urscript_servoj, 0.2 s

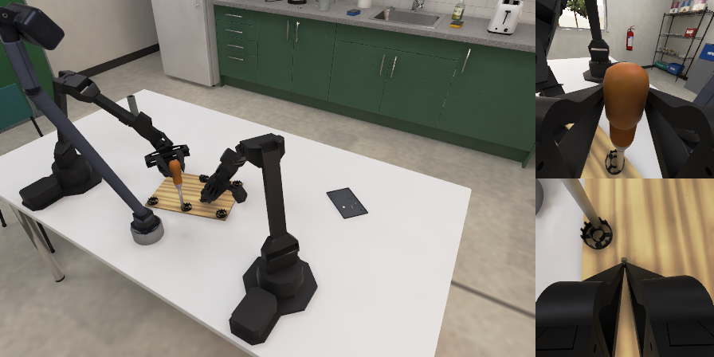R joints 58 14 119 49 35 92, 206 -69 788, -19 51 -84, 95 32 -2, 2. L joints 60 16 115 106 62 47, 147 -26 937, -47 -87 -13, -88 48 0, 37. Camera -491 -757 1633, 68 40 -62, 52 -86 0
servoj([1.0128, 0.2468, 2.0788, 0.8470, 0.6152, 1.6095]) # right
rq_move(249) # right
servoj([1.0486, 0.2826, 2.0053, 1.8569, 1.0760, 0.8140]) # left
rq_move(114) # left

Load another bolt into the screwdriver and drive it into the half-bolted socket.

servoj([1.0158, 0.2616, 2.0787, 0.8641, 0.6034, 1.5903]) # right
rq_move(255) # right
rq_move(130) # left
